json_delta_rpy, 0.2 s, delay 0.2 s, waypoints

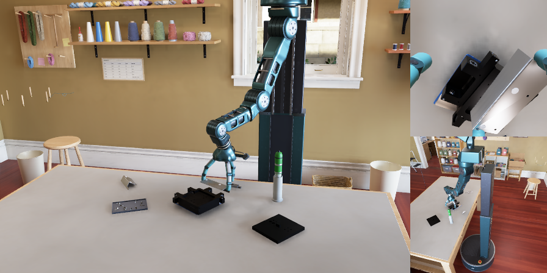R 411 -209 866, 13 -9 -99, 88 -45 16, 135, tips 0 -70 155, 68 39 153, -68 39 153. Base. Camera 1878 131 1548, -92 -25 -30, -26 97 -3

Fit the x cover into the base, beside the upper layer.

{"arm": {"position": {"x": -2.7, "y": -6.4, "z": -4.1}, "rotation": {"roll": 0.0, "pitch": 0.0, "yaw": -4.5}, "grip": 0.81, "thumb": {"thumb_x": 0.0, "thumb_y": 0.1, "thumb_z": -0.4}, "index": {"index_x": -12.1, "index_y": -7.1, "index_z": 3.3}, "middle": {"middle_x": 12.5, "middle_y": -6.7, "middle_z": 2.9}}, "base": {"forward": 0.0, "left": 0.0, "turn_left": -0.1}}
